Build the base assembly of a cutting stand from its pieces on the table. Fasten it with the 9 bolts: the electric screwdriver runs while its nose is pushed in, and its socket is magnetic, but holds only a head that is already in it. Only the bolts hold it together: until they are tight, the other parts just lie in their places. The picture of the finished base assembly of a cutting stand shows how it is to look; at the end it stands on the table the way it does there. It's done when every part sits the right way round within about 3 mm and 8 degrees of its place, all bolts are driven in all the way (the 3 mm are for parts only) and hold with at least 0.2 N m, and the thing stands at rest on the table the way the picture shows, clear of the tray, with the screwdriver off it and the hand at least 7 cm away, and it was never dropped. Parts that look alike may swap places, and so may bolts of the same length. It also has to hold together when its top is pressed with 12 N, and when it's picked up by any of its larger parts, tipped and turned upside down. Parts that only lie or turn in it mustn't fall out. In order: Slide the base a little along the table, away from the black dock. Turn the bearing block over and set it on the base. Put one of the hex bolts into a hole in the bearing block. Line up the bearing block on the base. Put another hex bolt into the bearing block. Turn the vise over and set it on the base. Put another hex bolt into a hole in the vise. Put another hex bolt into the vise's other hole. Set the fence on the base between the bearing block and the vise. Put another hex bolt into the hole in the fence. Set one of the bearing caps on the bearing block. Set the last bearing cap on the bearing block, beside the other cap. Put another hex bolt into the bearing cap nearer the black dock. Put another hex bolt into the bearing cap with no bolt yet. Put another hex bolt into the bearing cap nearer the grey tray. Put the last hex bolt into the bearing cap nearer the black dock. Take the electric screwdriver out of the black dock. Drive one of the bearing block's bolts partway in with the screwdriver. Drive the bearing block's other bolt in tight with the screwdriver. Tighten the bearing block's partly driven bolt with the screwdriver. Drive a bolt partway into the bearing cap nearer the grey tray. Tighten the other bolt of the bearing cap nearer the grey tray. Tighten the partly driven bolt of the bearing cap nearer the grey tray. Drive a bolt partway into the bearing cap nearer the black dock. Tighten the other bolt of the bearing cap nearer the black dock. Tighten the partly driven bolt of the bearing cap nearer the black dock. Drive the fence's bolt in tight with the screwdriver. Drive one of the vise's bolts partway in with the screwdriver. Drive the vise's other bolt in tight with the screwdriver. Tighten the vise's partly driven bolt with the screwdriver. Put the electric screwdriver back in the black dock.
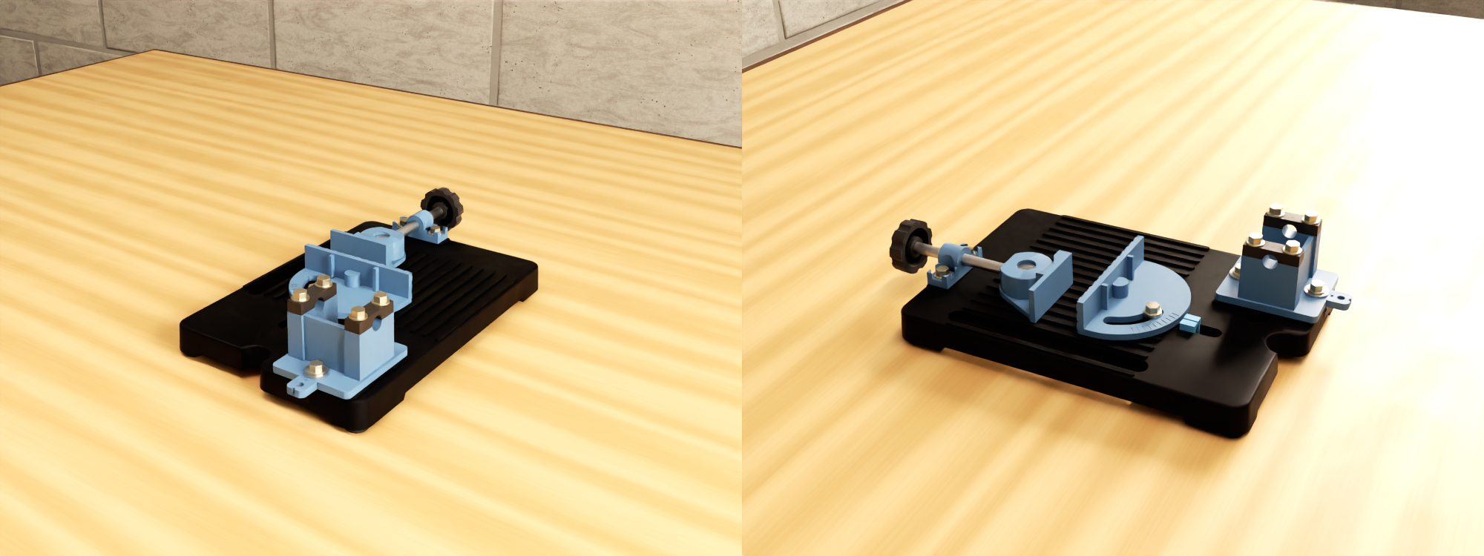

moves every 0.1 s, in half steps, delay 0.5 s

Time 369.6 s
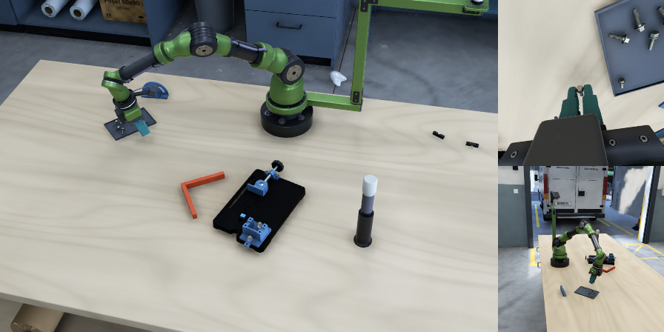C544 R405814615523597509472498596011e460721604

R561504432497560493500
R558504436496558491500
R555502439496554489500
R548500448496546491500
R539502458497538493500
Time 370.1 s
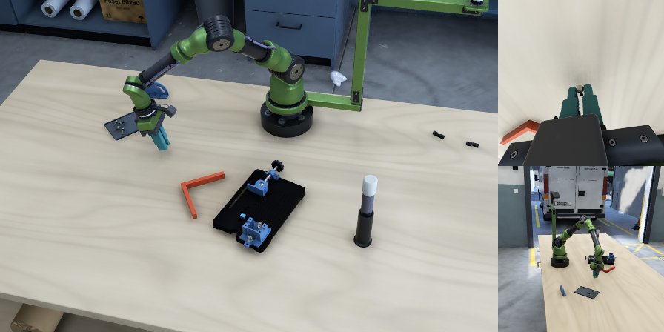C544 R421814598523597492525502597011e469715598

R523512476498522494500
R508522493
R500522500
R500514500
R500508500
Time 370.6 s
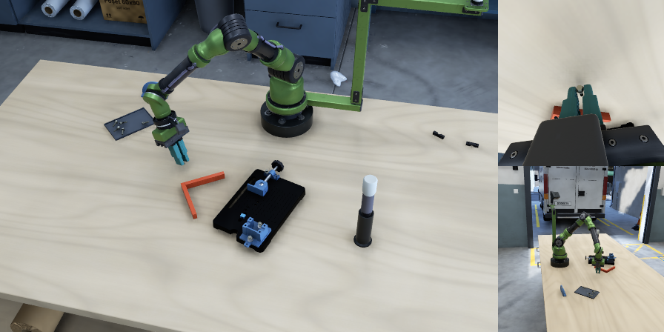C544 R436815582523595477568501573011e480711592

hold
hold
hold
hold
hold
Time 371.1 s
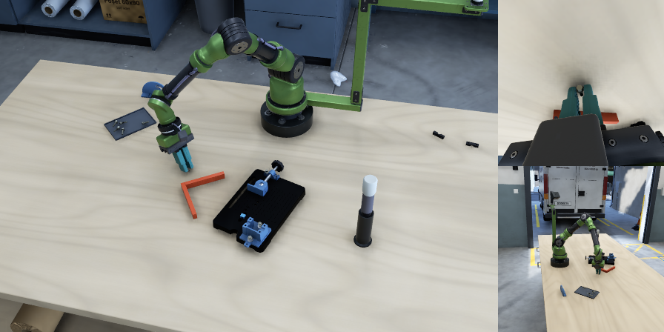C544 R437820580524594475573500569011e480712590

hold
hold
R500500500500500500514
R500500500500500500505
hold
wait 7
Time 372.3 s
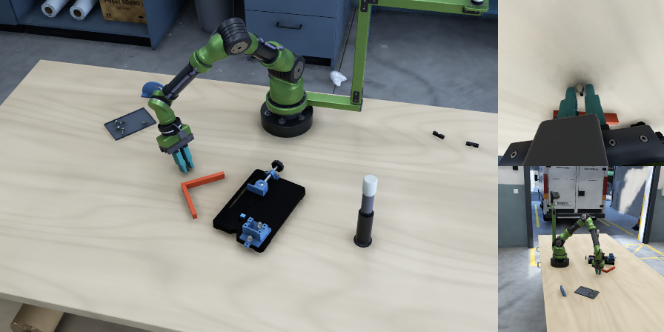C544 R437820580524594475573500569016e480712590

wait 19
R500500500500500500507
R498496501497500497500
R499486503493502492500
R498484505483502483500
R494490507471500475500
R490492508463500467500
R489492511459502463500
R489492511459502463500
R489492511460500464500
R491492510466500470500
R494492507476502477500e463540530
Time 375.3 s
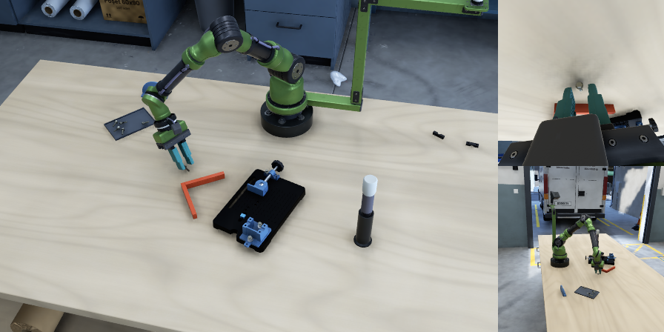C544 R437817581534586463573500568023e473714596

R497494503486502486500
hold
hold
hold
hold
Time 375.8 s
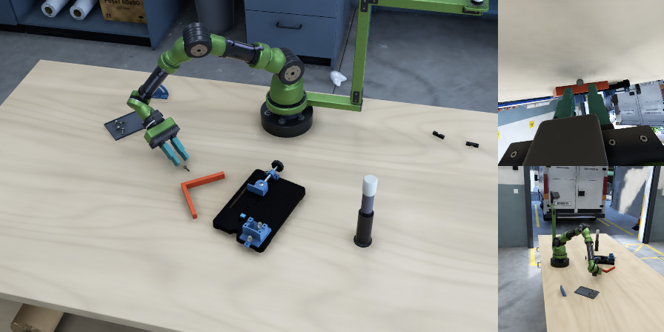C544 R434815584558550436574500567023e451729612

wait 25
R500502500500500500493
R506506493
R512512487500498500500
R512512487
R509510490
R508508493
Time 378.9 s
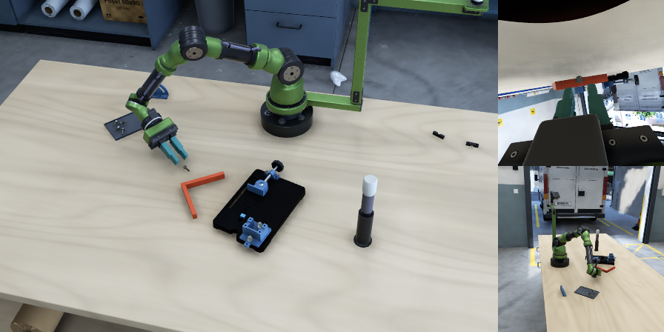C544 R434814584560545433574500567023e450730613

R508508493
hold
R501502497
R500500500500500500484
hold
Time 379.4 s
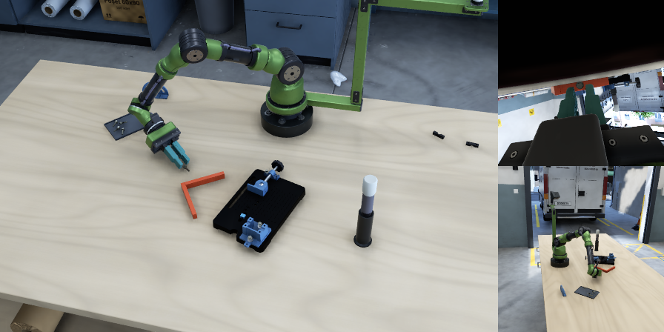C544 R436817581560545434574500568016e450731610

hold
hold
hold
hold
hold
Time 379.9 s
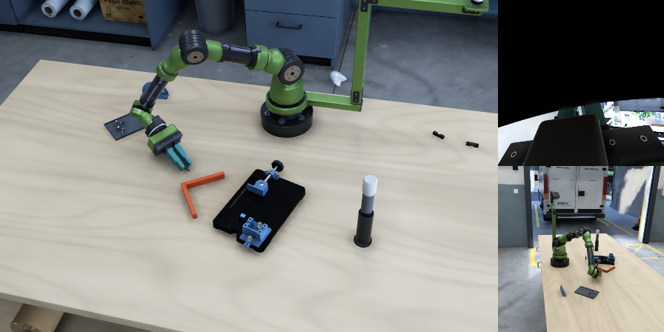C544 R437818580560545434574500567011e450732610

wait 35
R500494500
R500480500
R502466499
R504454499501500504500
R509444496505500507500
R519432494508498510500
R533432487512498514500
R550444474518496523500
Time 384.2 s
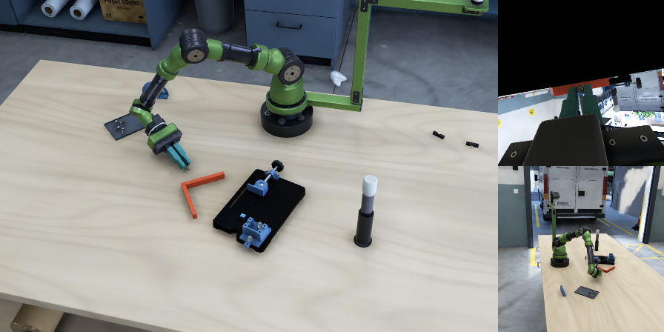C544 R437815580560545434574500567011e452728610

R562462462521496530500
R571484456524496533500
R577502456526494533500
R580508459527494534500
R583508465529494536500
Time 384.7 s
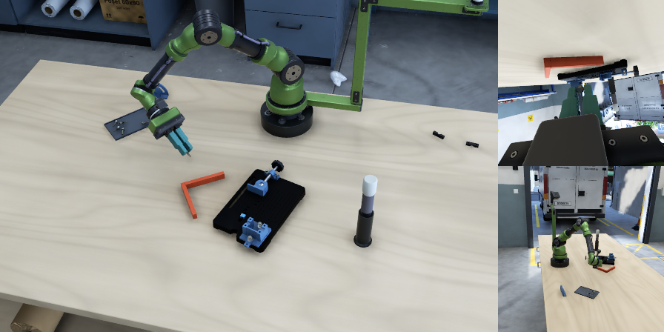C544 R441800579556554437574502568011e464714609

R582506469531494535500
R583506475531492535500
R585504481531492535500
R586502485531492533500
R588502488531494533500
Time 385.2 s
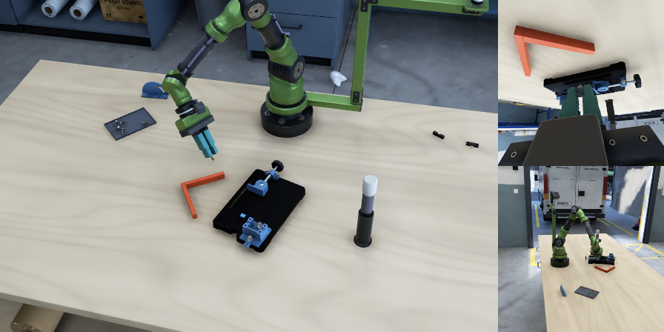C544 R463796566535584458568508573011e500694610

R586504493532494532500
R580506500532494530500
R567514505528494527500
R549526504522496523500
R531536503517498517500
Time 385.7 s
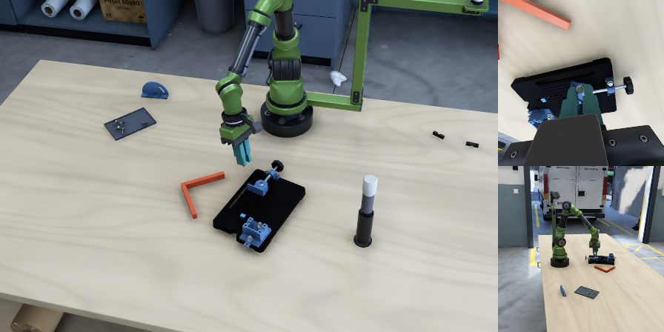C544 R487797560506599487559507581011e513690620

R513538501510498509500
R503534503
R501528502501500502500
R500520500
R500510500
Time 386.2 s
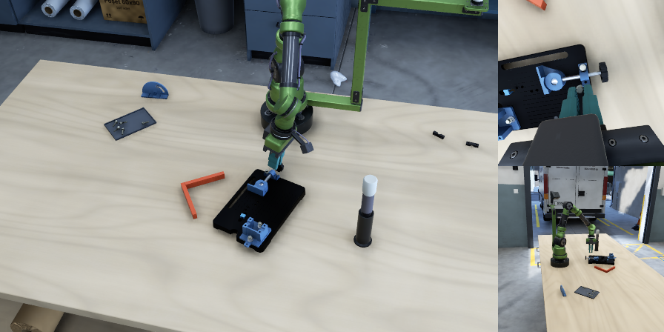C544 R504801560482598510554501584011e521692612

hold
hold
hold
hold
hold
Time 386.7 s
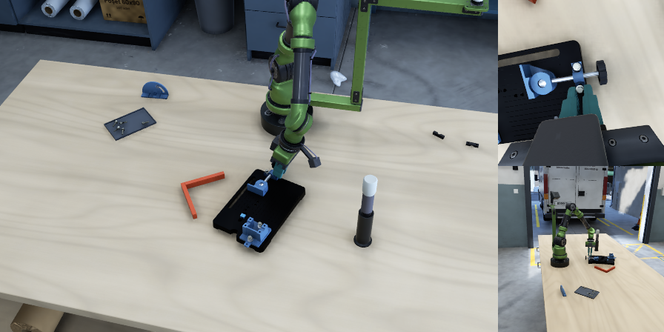C544 R506809561477596515553500585011e525696603

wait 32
R498502501499498503500
R498504501
R500504500
R501504497
hold
R500502500501500502500
R498500501501500504500
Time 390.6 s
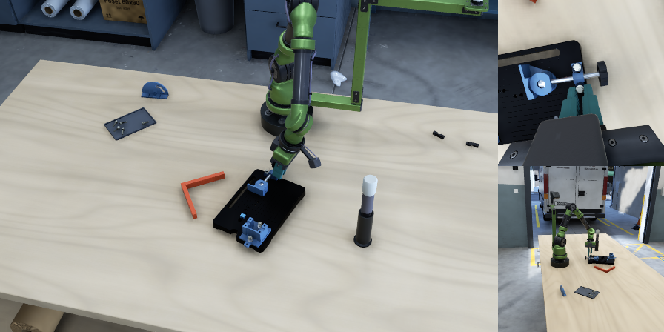C544 R506810561475596514552501585011e525696603

R499500503501500502500
R501500502500502496500
R501500502500502494500
R502500499497500497500
hold
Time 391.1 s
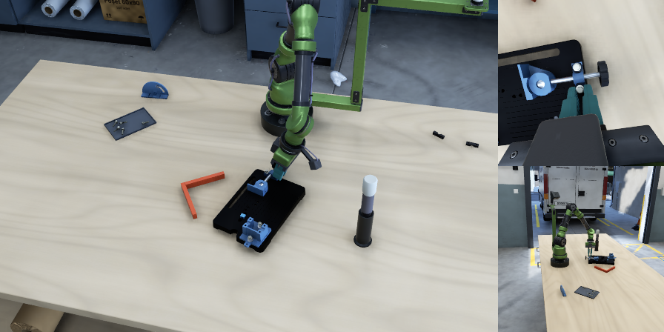C544 R506810561474595515552501585011e526696602

R499500498501498504500
hold
R500502500
R500504500
hold
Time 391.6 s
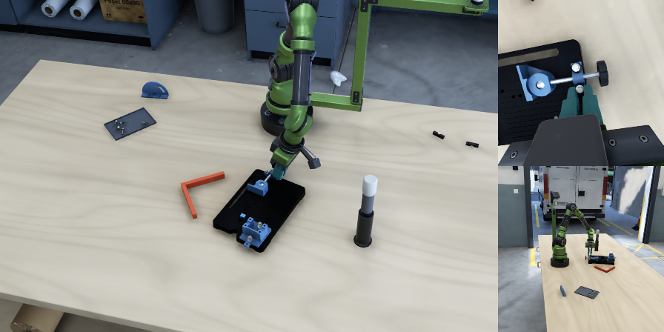C544 R506811561477596513552501585011e525696603

R500504500
R500506500
hold
R500502500
hold
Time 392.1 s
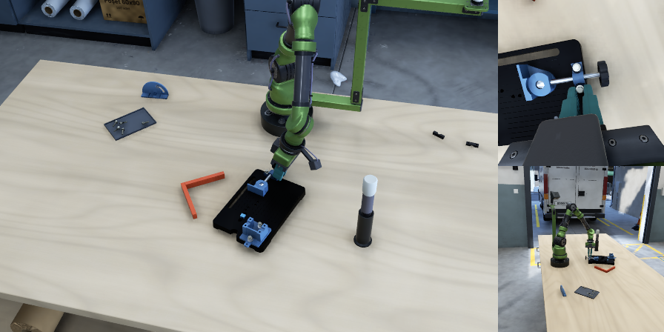C544 R506811561475596514552501585011e526696602

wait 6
R500500500499500498515
R500500500499500498504
hold
hold
hold
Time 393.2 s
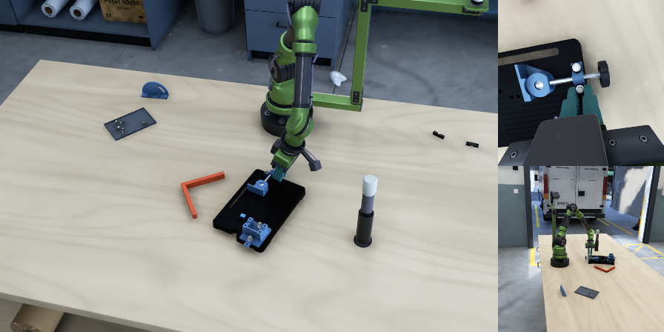C544 R506812561475596514552501585011e526697601

hold
hold
hold
hold
hold
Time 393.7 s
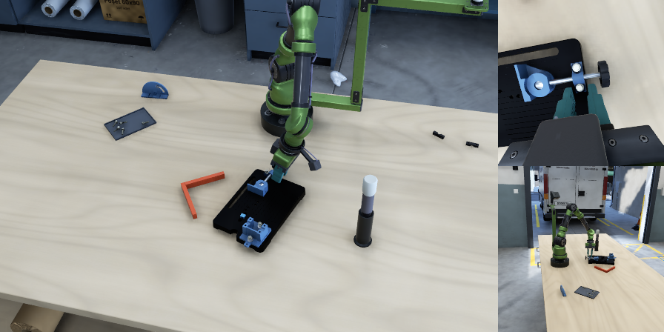C544 R506812561476596514552501586015e526697602

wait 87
R500492500
R502482499500500500505
R502470499
R501458497
R482464503500498500500
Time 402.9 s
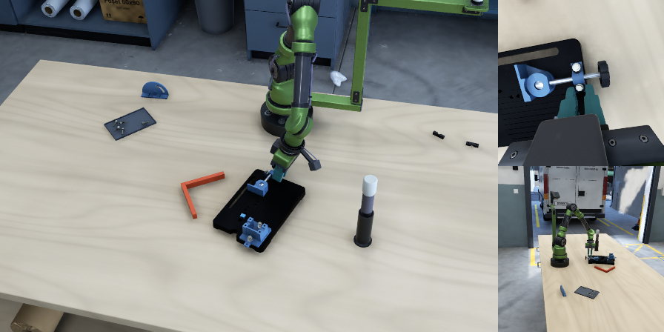C544 R506812561476596514552501585015e526697602

R450482514499496498500
R423496522499496496500
R409498526500494494500
R404498528500492494500
R403498526499492496500
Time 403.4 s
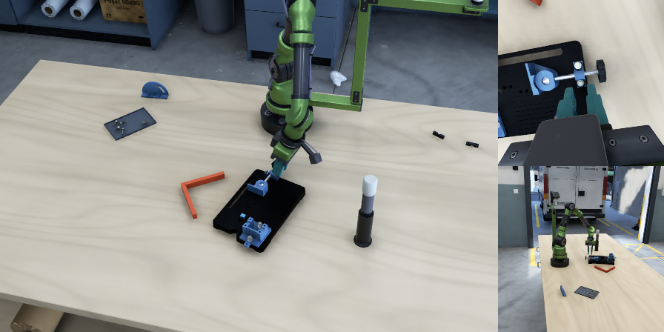C544 R505804561476596514551501586020e523694608

R403498526499492496500
R403500526500494496500
R404500528500494496500
R405498532498492494500
R408498539498492494500
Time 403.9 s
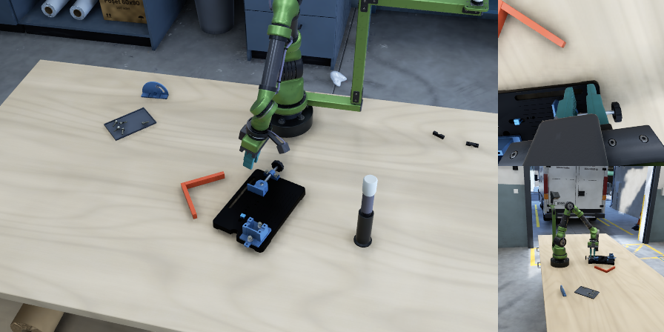C544 R483803567480597512547499588020e517692611

R411496547499492496500
R414496554499492496500
R419496561499492496500
R426496567499492496500
R432498573499492496500
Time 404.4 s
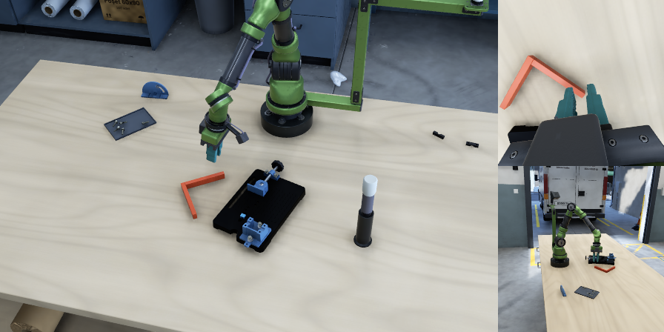C544 R456803575485598509541498591020e509693609

R440498580499492496500
R445498587499492496500
R452498590499492496500
R460498594499492496500
R465498594499494496500
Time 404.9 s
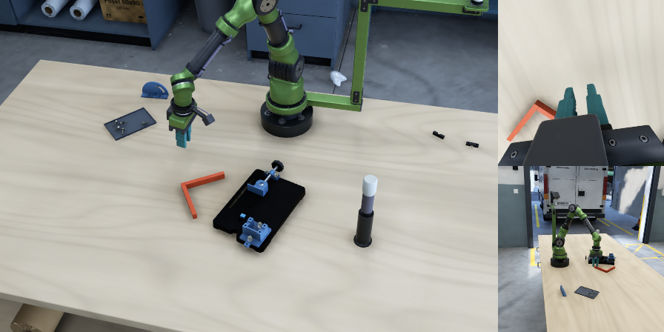C544 R434802592489599507534498594020e498695609

R467498595499494496500
R466498598499494498500
R469500599500494496500
R469500599500494496500
R468498597499494496500e454524514
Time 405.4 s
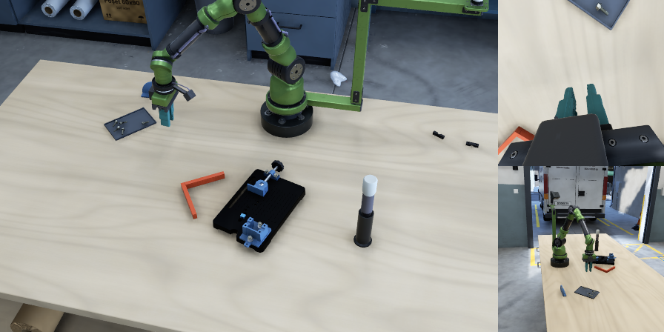C544 R420801619493600504527498596020e486697616

R470498596499494496500e449532503
R470498596499494498500e445538503
R470498592499494498500e445542509
R471498583499494498500e448542515
R476498570499496498500e457538515
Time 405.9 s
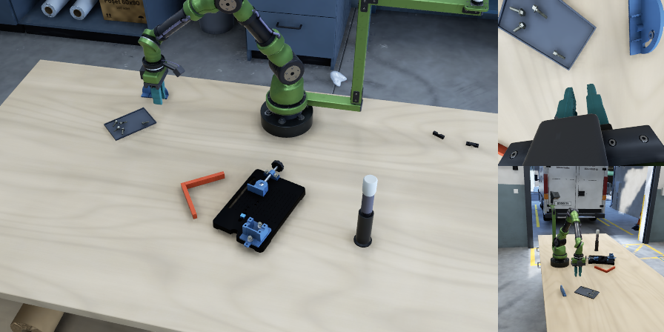C544 R411801647497600502522499598020e474702622

R483500554499496498500e465534514
R490500534
R495500515
hold
hold
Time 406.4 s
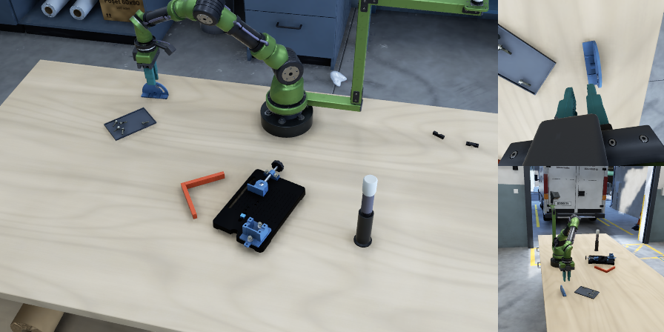C544 R404800670500600500517500599020e460713626

hold
hold
hold
hold
hold
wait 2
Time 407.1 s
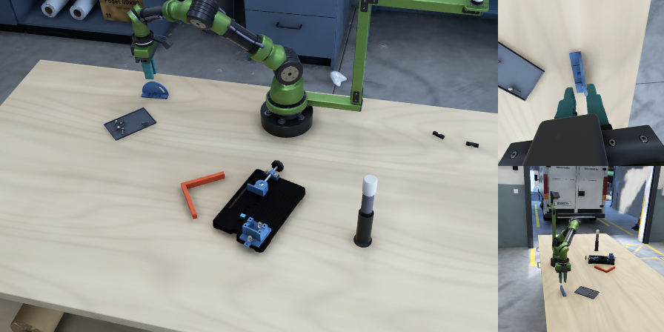C544 R402800675500600500516500599020e457715627

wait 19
R501504502e496506495
R496514506500504500500e485518491
R492524507500506500500e478528489
R493532505e477532486
R496534501500502500500e479530485
R501530502
R501524502e488520492
R500518500
R499514498e492514490
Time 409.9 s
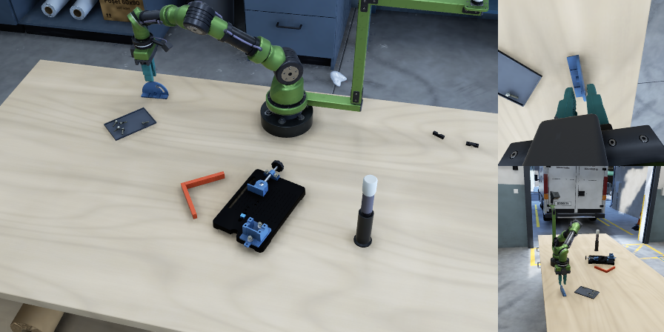C544 R401805676500600500518500598020e453721625

hold
hold
R501500502500500500480
hold
hold
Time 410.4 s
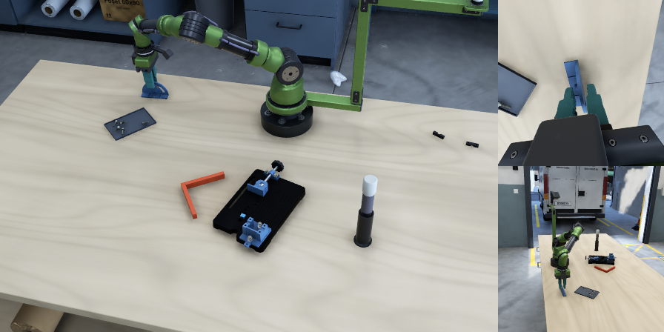C544 R401811676500600500519500598020e450726622

hold
hold
hold
hold
hold
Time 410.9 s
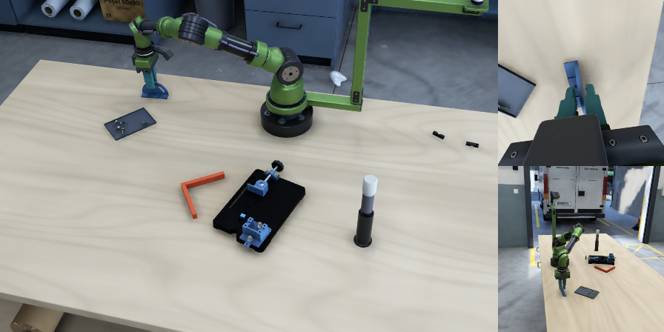C544 R401811676500600500519500598006e450726622

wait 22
R500496500
R499484498500498500500e502502488
R501470493502494499500e503500481
R508464482504480494500
R515468472505466491500
R519482462508454488500
R523494454509446485500
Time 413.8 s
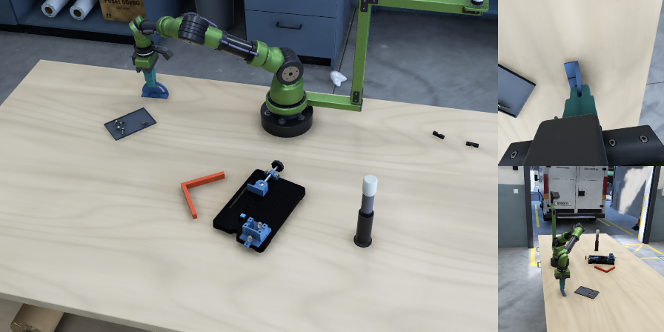C544 R401811676500600501519499598004e450726622

R524498452508444482500
R524498454505444481500
R524498454505444481500
R524498454504444479500
R524498452502446478500
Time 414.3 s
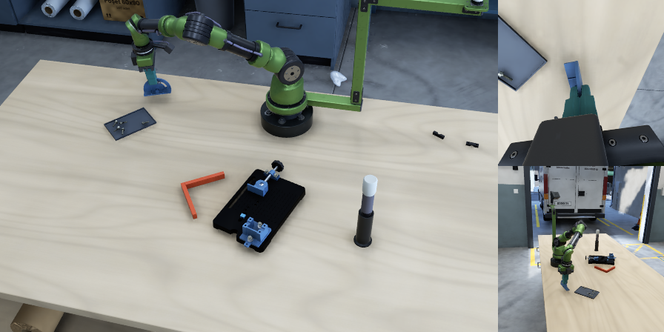C544 R405804668507599508483493598004e456721614

R524500452499446477500
R524500452498446475500
R524498452500448474500e516498476
R524498452498448473500
R524498454495448472500
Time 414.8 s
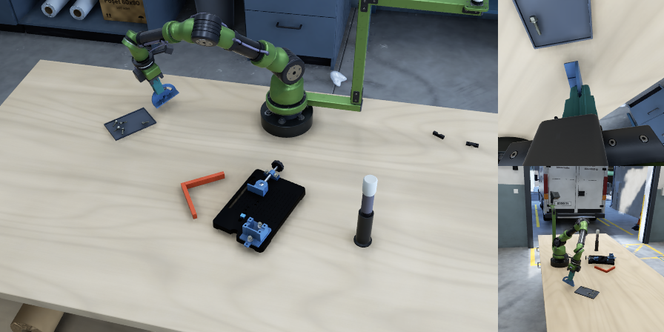C544 R412804655519596520434498575004e462717607

R524498454494450470500
R524498452494452468500
R524498452494452468500
R524498452491452467500
R522500452490452465500e503510481
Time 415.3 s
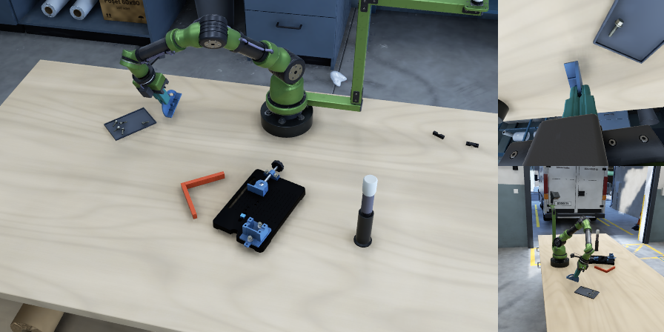C544 R418804643529591529409517538004e466716602

R523504454490454465500
R523508456488456464500
R520514459488458464500
R515524468488464466500
R512530476491472471500
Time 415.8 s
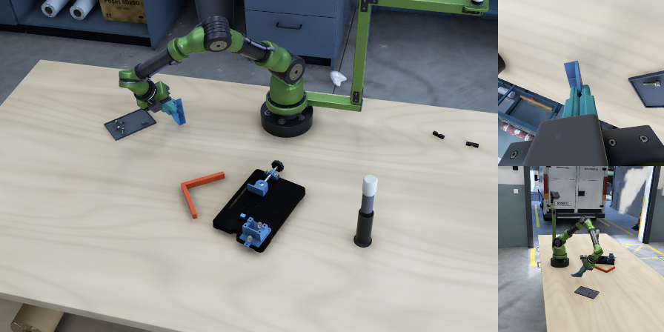C544 R425803628540582541414549487004e468716598

R507528486493482481500
R506524493496488489500
R501514497
hold
hold
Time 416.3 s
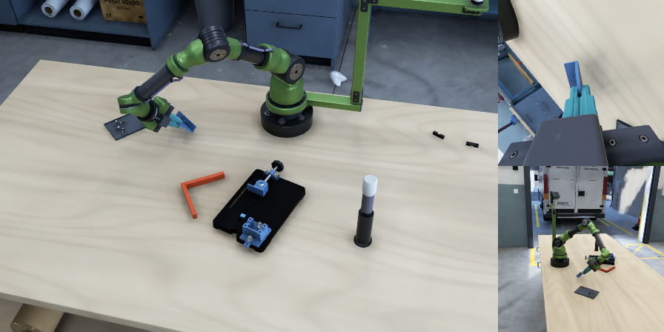C544 R430809618549572549444569454004e465722595

hold
hold
hold
hold
hold
hold
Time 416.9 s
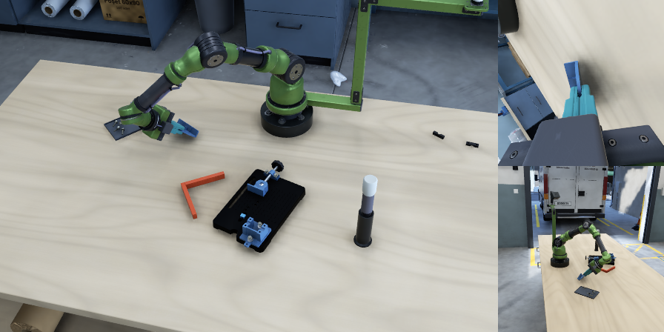C544 R430812617550571550450570450004e463724594

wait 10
R500500500
R500504500
R502506499
R502506499501500497500
R502506499
R500508500
R500506500
R500504500
hold
R500500500500500500500
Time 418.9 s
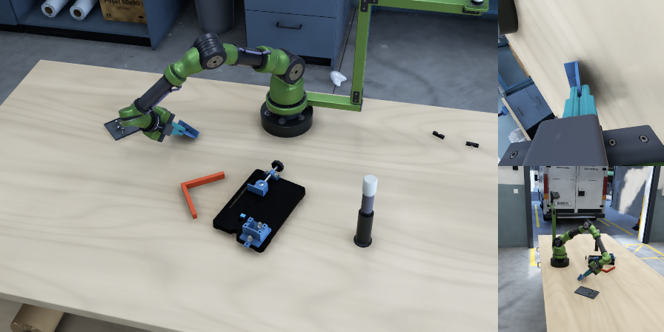C544 R431814617550570550450571450004e463725594

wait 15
R500500500498500501522
hold
hold
hold
hold
hold
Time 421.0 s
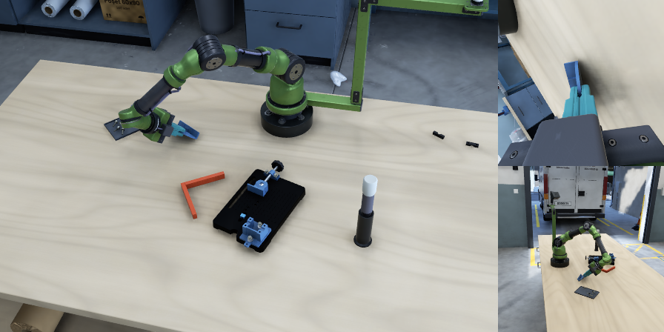C544 R431814617551570551451572451004e462726594

R500500500501500502500
R497506499497500503500
R496512495494500507500
R495514493491500510500
R493512492488500513500
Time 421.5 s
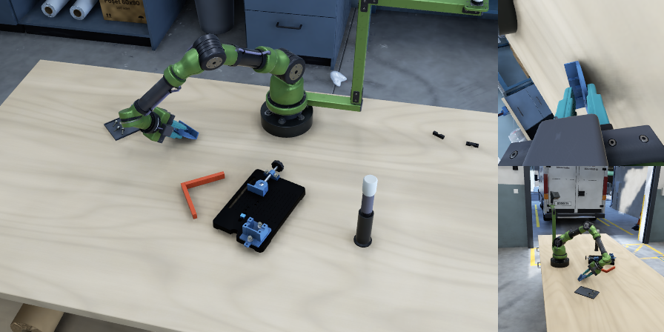C544 R431814617550570550450571450027e462726594

R493508492484500515500
R493506492484500515500
R493504492484500515500
R492502490484500515500
R489502489487500512500
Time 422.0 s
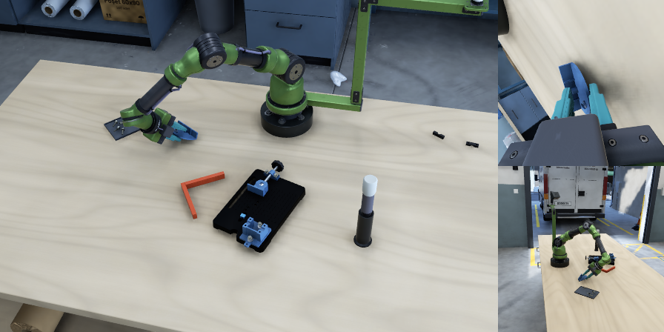C544 R430816616547575547447567447026e463724594

R489502489492500507500
hold
R497500499
hold
R500500500
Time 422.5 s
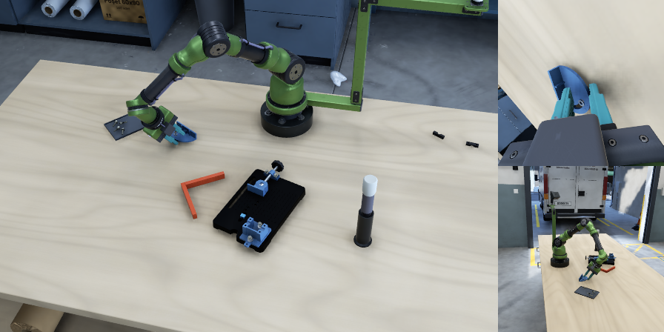C544 R427818614534587534438549438026e467717599

hold
hold
hold
hold
hold
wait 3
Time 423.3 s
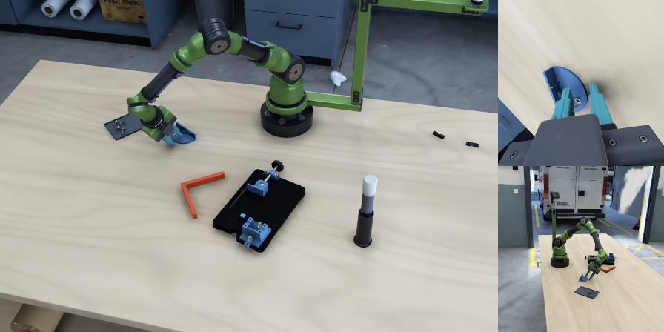C544 R426818613533589533437546437026e467717599

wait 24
R500496500
R501482502499500503500
R503468503498500505492
R507462508494500511500
R513462516486498519500
R520468524480498530500
R524472527477498535500
R523478525479498534500
R520482522482498529500
R516486517485498521500
